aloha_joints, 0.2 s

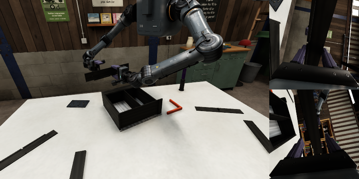R joints 30 43 -53 86 -38 48 118, 456 -66 299, 0 100 5, 0 -5 100, 72. L joints 46 50 -86 99 -5 40 -45, 413 26 300, 0 -100 -2, -1 -2 100, 53. Torso joints 556. Base. Camera 822 723 581, -56 -68 -46, -77 64 -2
[0.795, 0.876, -1.496, 1.735, -0.083, 0.699, -0.783, 0.57, 0.521, 0.751, -0.923, 1.509, -0.656, 0.843, 2.062, 0.77, 0.556, 0.000, 0.000, 0.000]

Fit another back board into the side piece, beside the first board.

[0.788, 0.846, -1.489, 1.746, -0.078, 0.667, -0.776, 0.45, 0.517, 0.717, -0.920, 1.506, -0.643, 0.821, 2.062, 0.77, 0.556, 0.000, 0.000, 0.000]
